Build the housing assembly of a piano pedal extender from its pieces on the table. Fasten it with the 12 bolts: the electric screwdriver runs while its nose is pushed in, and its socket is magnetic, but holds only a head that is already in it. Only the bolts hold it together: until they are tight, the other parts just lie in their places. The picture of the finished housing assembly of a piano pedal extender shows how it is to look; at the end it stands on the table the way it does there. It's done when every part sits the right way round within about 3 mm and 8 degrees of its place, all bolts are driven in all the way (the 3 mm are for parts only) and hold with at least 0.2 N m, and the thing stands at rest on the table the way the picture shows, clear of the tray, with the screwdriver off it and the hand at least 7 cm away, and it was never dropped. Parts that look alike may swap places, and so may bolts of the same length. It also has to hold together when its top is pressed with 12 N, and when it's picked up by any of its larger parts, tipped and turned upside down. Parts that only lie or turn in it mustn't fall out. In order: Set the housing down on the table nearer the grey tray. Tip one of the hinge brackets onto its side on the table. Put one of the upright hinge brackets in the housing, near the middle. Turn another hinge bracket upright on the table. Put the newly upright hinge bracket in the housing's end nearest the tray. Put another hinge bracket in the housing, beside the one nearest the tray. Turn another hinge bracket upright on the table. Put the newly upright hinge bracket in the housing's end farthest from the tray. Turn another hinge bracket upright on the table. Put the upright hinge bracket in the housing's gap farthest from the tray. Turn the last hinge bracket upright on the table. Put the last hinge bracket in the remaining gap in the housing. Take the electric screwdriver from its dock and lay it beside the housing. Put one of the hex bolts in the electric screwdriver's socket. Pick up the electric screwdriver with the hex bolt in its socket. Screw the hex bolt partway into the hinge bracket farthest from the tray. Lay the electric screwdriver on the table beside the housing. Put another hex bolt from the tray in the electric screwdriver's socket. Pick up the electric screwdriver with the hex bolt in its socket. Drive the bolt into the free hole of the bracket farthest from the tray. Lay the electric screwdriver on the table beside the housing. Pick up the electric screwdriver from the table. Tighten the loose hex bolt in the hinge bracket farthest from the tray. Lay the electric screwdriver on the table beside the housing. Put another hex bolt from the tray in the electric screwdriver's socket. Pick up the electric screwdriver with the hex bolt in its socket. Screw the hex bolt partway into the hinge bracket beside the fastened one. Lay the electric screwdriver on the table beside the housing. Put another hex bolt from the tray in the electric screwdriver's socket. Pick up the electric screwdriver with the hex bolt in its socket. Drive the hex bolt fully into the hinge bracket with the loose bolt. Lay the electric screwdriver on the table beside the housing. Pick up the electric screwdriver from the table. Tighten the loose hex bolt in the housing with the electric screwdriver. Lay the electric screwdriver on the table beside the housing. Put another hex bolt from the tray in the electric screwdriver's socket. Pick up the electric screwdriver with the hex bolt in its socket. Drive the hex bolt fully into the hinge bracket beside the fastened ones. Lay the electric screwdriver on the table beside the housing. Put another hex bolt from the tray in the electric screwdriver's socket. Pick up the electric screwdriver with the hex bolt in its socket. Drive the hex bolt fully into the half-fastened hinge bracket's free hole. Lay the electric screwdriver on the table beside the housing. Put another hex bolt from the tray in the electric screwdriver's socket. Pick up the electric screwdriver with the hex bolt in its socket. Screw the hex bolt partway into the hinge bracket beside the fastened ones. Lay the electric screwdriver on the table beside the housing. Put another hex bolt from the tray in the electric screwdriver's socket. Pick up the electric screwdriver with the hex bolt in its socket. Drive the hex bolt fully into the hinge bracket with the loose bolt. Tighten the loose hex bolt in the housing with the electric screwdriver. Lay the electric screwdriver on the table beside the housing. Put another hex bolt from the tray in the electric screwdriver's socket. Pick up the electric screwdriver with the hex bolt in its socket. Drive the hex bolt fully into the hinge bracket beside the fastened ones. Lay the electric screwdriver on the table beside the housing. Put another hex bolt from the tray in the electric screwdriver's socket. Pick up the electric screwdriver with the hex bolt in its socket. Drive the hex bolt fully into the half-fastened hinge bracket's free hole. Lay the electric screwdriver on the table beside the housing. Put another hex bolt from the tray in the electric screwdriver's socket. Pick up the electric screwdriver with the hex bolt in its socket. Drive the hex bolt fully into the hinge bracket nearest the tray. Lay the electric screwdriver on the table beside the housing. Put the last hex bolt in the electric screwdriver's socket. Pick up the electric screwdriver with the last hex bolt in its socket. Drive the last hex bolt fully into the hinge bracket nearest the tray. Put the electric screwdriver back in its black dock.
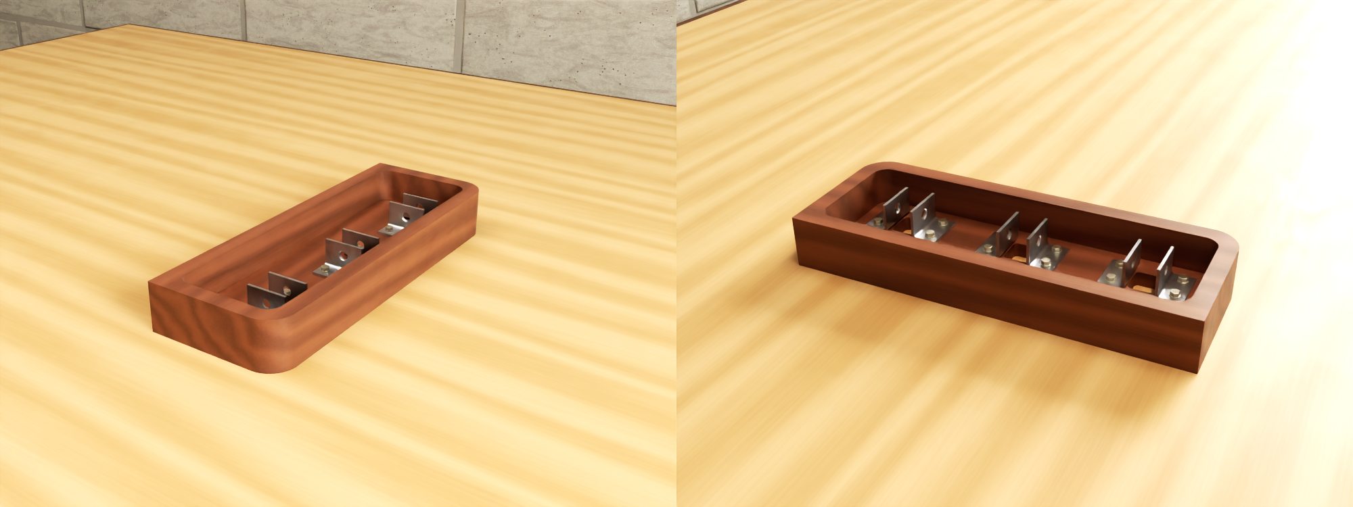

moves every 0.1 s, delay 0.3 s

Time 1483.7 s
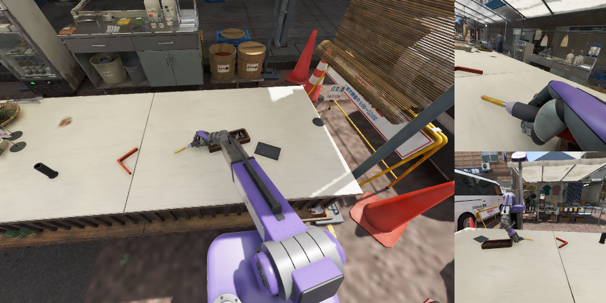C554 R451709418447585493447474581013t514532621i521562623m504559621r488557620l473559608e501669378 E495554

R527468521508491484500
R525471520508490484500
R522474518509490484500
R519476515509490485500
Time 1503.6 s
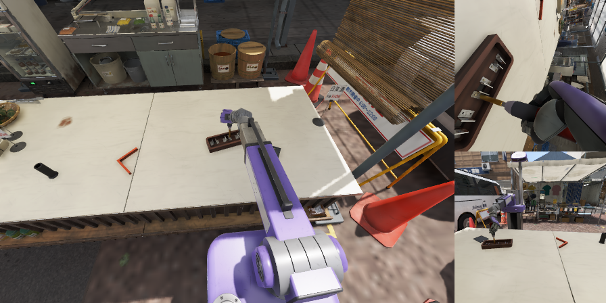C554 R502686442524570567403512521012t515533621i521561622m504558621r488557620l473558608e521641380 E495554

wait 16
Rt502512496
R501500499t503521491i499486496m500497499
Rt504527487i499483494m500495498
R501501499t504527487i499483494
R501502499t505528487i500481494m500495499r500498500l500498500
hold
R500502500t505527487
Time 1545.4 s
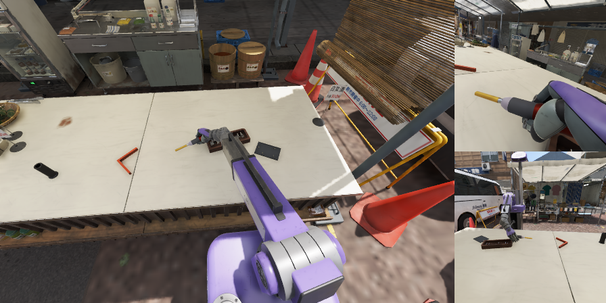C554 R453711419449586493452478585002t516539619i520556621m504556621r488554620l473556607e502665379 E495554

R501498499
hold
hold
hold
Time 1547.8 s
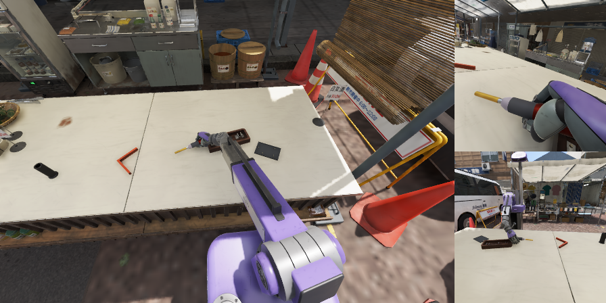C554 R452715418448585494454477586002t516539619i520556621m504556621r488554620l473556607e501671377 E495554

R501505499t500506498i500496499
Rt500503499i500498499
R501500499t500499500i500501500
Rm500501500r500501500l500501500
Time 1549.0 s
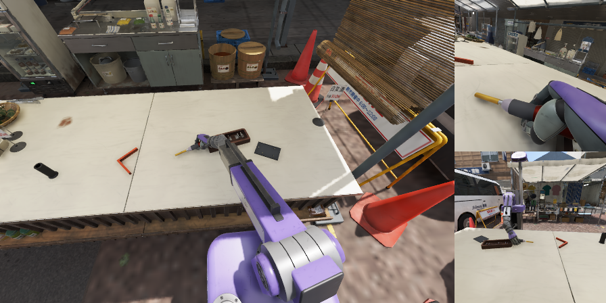C554 R451719418451587497455478587012t516534620i521561622m504560621r488557619l473560608e498673375 E495554

Rt500502500
Rt500498500i500502500m500504500r500503500l500504500
Ri500504500m500505500l500504500
Rm500504500
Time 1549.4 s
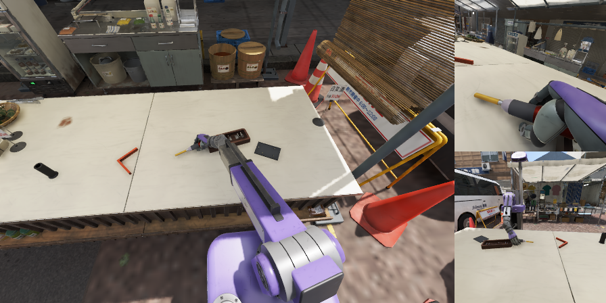C554 R451719418451587496455478587026t515526622i521568623m504566623r488568619l473569608e498673375 E495554

Ri500501500m500501500l500501500
Rt500496500i500503500m500503500r500504500l500503500
Rt500496500i500504500m500504500r500504500l500504499
Rt500496500
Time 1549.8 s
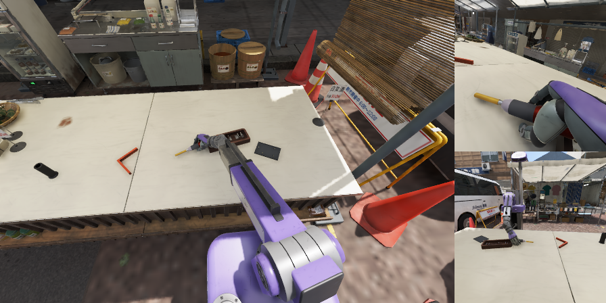C554 R451719418451587496455478587031t515525622i521571623m504571623r488571619l472573608e498673375 E495554

hold
hold
Rt500499500i500501500m500501500r500501500l500501500
Rt500495500i500504500m500504500r500505500l500504499
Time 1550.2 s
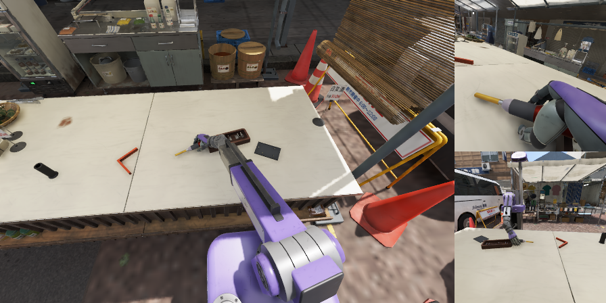C554 R451719418451587496455478587039t515521622i521575623m504575623r488575619l472577607e498673375 E495554

R501498499t500493500i500507500m500507500r500507500l500507499
Rt500493500
Rt500494500
hold
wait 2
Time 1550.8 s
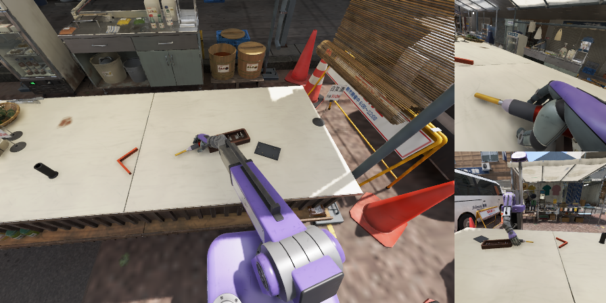C554 R451719418451587496455478587051t515515622i521581623m504581623r488581619l472583606e498673375 E495554

Rt500498501
R501497499
R501492497
R502485495
R504476493t500501499
R505470494
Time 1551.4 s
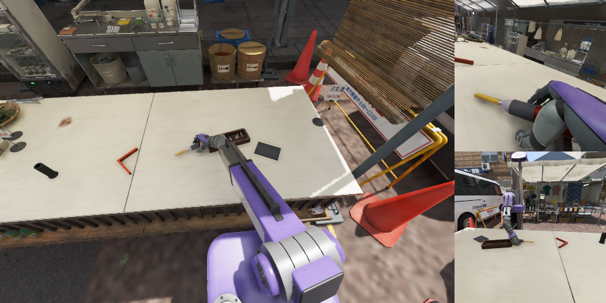C554 R451718418451587496455478587055t515513622i521582623m504582623r488582619l472584606e498672375 E495554

R504466495
R503472497
R501482499
hold
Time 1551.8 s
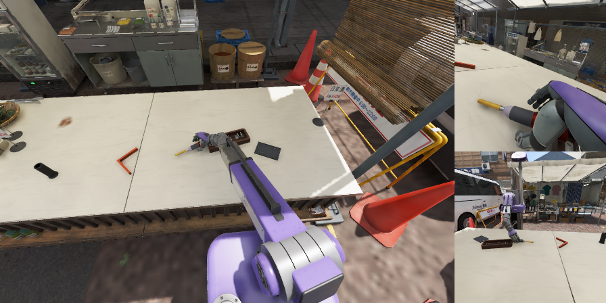C554 R452711416451587497455478587055t515512622i521582623m504582623r488582619l472584606e499666373 E495554

hold
hold
hold
hold
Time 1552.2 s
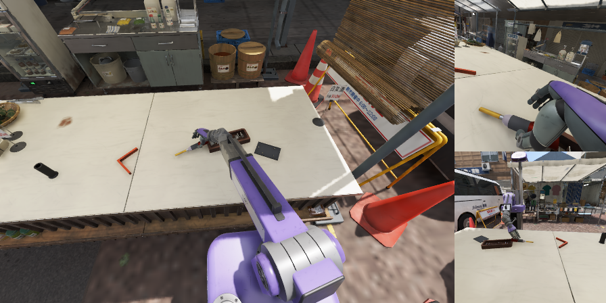C554 R452704415451587496455478587054t515513621i521582623m504582623r488582619l472584606e500659372 E495554

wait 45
Rt500499501i500502500m500499500
Rt500494502i499507500m500489498r500494499l500498500
Rt500486501i497515498m501471487r500475492l502484501
Rt500481500i496518496m502460472r502460477l505466493
Rt500483499i496514496m502469471r503461467l508455475
Rm501483481r504473467l507465468
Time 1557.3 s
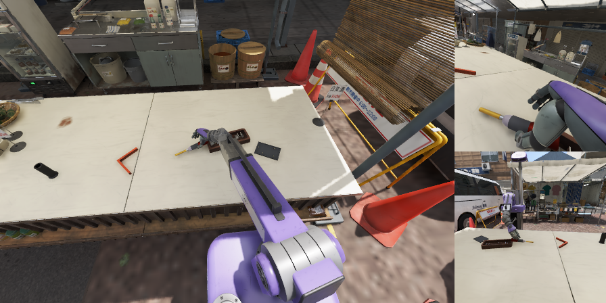C554 R452704415451587496455478587057t515509623i520587623m504576622r488579619l472583606e500660372 E495554

Rm501494492l505482472
Rm500496493l503495485
Rl501499495
Rm500499496r500499498l501499497
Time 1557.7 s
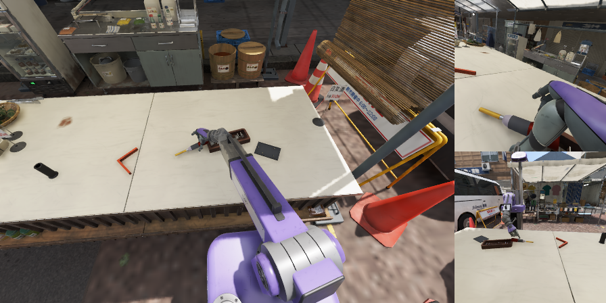C554 R452704415451587496455478587065t515491622i516603619m506539593r491534584l480535582e500660372 E495554

R502499499t500501500i500499500
R510498500t500505500i500496501
R520496500500500499500t500508500i500493502
R535494501501500498500t500510500i499491503
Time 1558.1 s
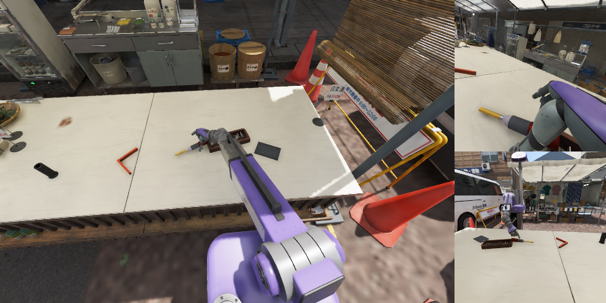C554 R452704415451587496455478587065t515490622i516603619m506536587r492531579l481532572e500660372 E495554

R547494502501499496500t500510499i499491501
R555495502500499495500t500510495i499489495
R556496502500499494500t500512488i500489489
R557496502500499494500t500510487i501489485
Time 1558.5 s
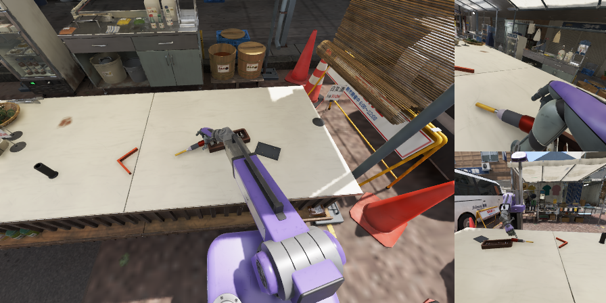C554 R461703415452588497454478586052t515499622i515595621m506537587r492531578l481532571e505658371 E495554

R558496503501499493500t501510489i502490488
R558496503500499493500t501509493i502490494
R557497502500499492500t502510495i502490498
R556498501500499492500t501510497i501490499
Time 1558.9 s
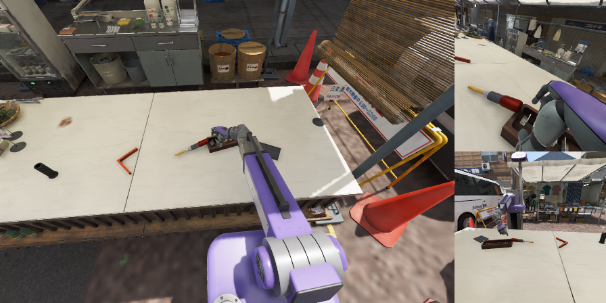C554 R482701416459591497452481586031t515513610i515581609m506537587r492531578l481532571e520655372 E495554

R555498500501499491500t501511498i501490499
R555498501501499491500t500510499i501490498
R556498502501499491500t500508499i500495499
R557500503500499491500t500506500i500496499
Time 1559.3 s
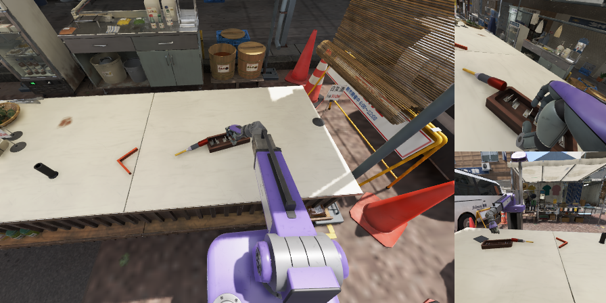C554 R504701417467595497449485585013t517524605i518569605m506537587r492531578l481532571e535652373 E495554

R558501503500499491500t500499500
R559502503501499491500t501500498i502492496m500499497r500500497l501500498
R560502503501498492500t501507495i503486492m500498496r500499496l502499496
R559502503501499492500t502513492i504485490m500498496r500499496
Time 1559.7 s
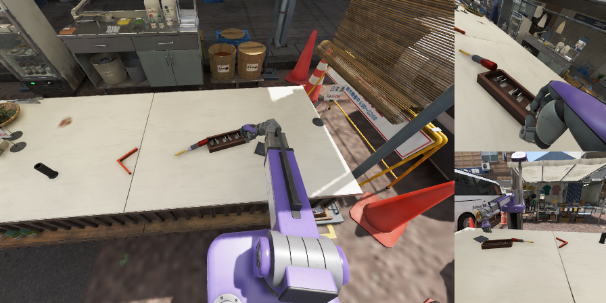C554 R525701418478598498447490584000t517534604i518562604m506537587r492531578l481532571e549649373 E495554

R558503503500499492500t500498502i499505503m500501502r500500502l500501502
R557504504501499493500t499497504l500501502
R555505504501499493500
R552507503501499494500l500501501
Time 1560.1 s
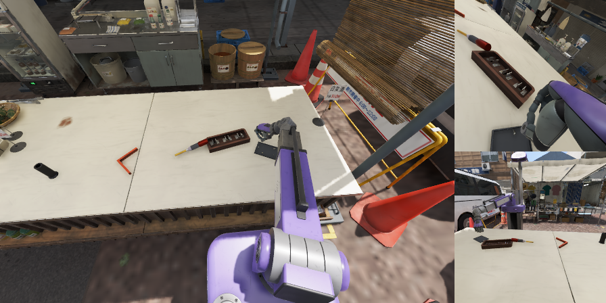C554 R548702420488599499445494583000t518539600i521550598m506535583r492530575l482531567e564648375 E495554

R546510502500500495500
R535512501500500497500l500500501
R525513500500500498500
R513509499
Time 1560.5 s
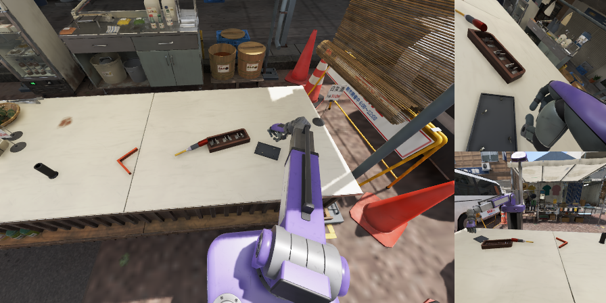C554 R568704421496600500443498582000t517536604i519559604m506537587r492531578l482532570e579649377 E495554

R505504499500500499500
hold
hold
hold
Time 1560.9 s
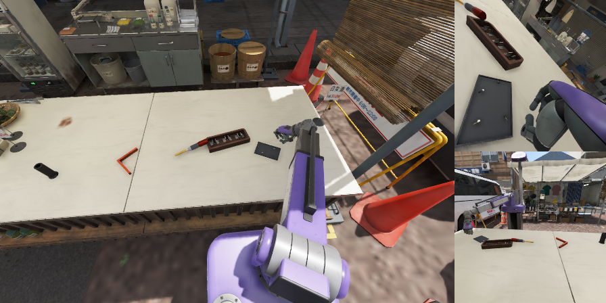C554 R577709421498600500443499582000t517536604i519559604m506537587r492531578l482532570e587652378 E495554

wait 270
R500499499500499500500
R498501494500494499500
R496503489499486499500
R493505484498478498500
R492507484498472498500
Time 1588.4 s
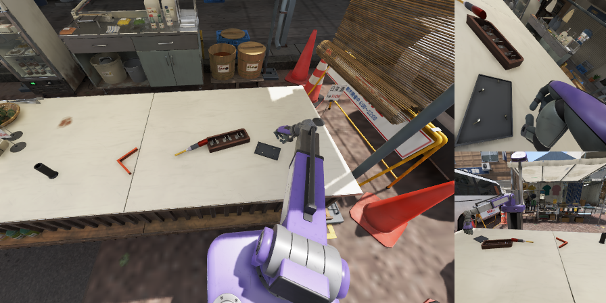C554 R577709421498600500443499582000t517536604i519559604m506537587r492531578l482532570e587652378 E495554

R491509483498467497500
R491510484498465497500
R491510485498463497500
R491511486498464497500
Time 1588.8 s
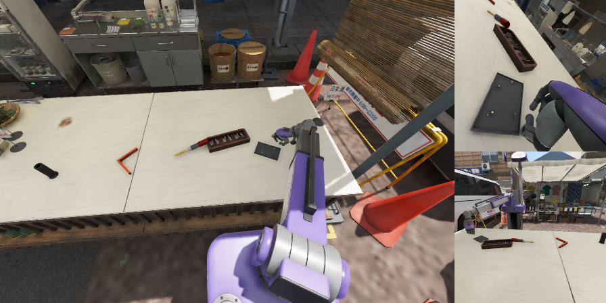C554 R575711416501600499424502566000t517536604i519559604m506537587r492531578l482532570e588653379 E495554

R491512486499466497500
R492512486499470497500
R493511488499477498500
R495510491499485498500
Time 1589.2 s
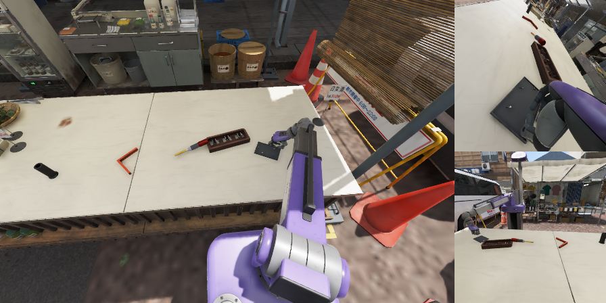C554 R572715411506600499403506525000t517536604i519559604m506537587r492531578l482532570e587656385 E495554

R498507494500492499500
hold
hold
hold
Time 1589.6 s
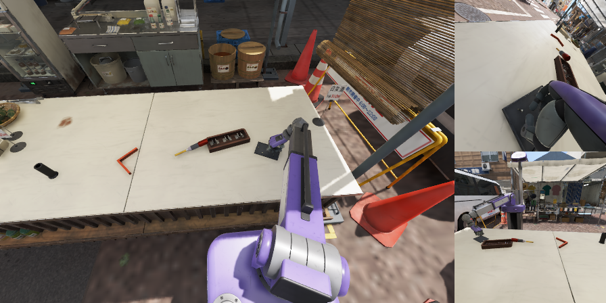C554 R569719406509600501401509493000t517536604i519559604m506537587r492531578l482532570e584660388 E495554

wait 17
R500500498500501500500
R500502495500502500500
R499503491499503500500
R499504490
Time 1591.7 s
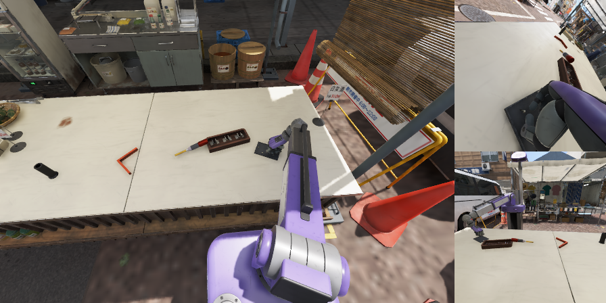C554 R569720406510600501401510490000t517536604i519559604m506537587r492531578l482532570e583660388 E495554

R499504491500502500500
R500506495
R500506498
R500506499
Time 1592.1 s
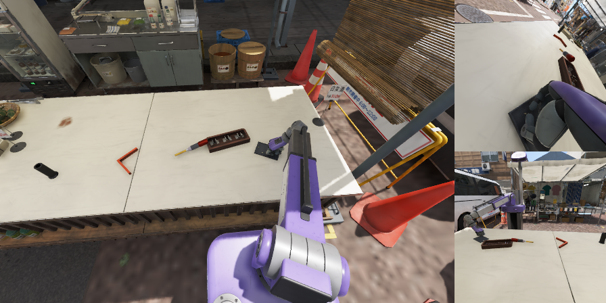C554 R569722403510600500401510493000t517536604i519559604m506537587r492531578l482532570e583661386 E495554

hold
R500501499
R500500500
hold
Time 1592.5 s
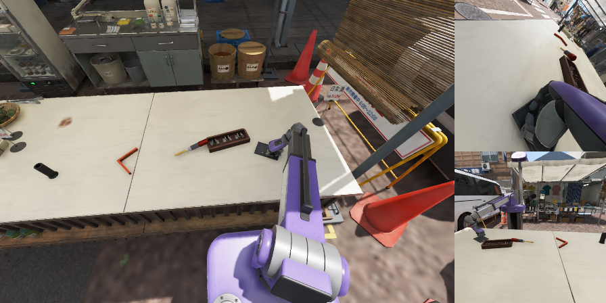C554 R569724402510600500401510494000t517536604i519559604m506537587r492531578l482532570e583663384 E495554

hold
Ri499501501
hold
hold
Ri499502501
hold
Ri499502502
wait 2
R500500500500500501500t500501499i500500501
R501501500500500503500t501504498i501497498m500499499r500500498l501500499
R501501500499500505500t501506497i501495497m500498496r500499496l502499496
R501501499499500505500t501506498i501494497m500498496
R500500499500500504500i500497499m500498496r500499496l502499496
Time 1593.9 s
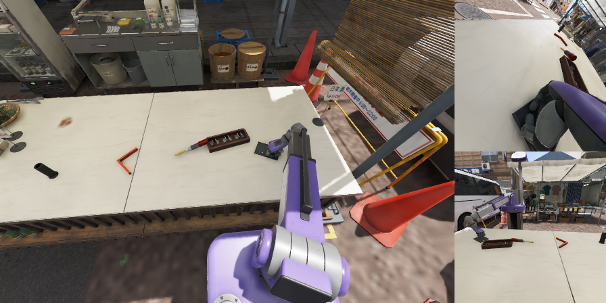C554 R569724402509600500401509494000t517536604i519559604m506537587r492531578l482532570e583664385 E495554

R500500499t500504499i500497499m500498496r500499496l501499496
R500500499500500501500i501497499m500499496r500499496l501499496
Rt500504498i501496498m500499496r500499496l501499496
R500500500t500504498i501496498m500499496r500499496l501500496
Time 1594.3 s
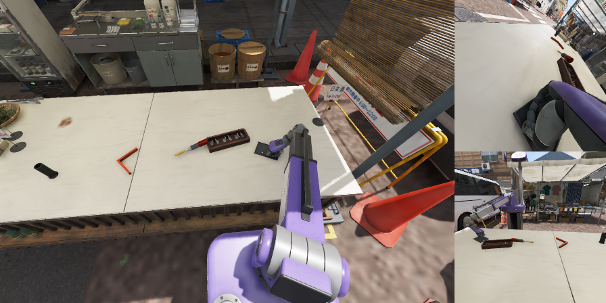C554 R569725402504600500400504494000t518541602i520554602m506534583r492530575l483531566e586665385 E495554

Rm501499496r500499496
Ri500496498m501499496r500499496l500500498
Rt500505498m500499496r500499496l500500498
Rm500499496r500500496
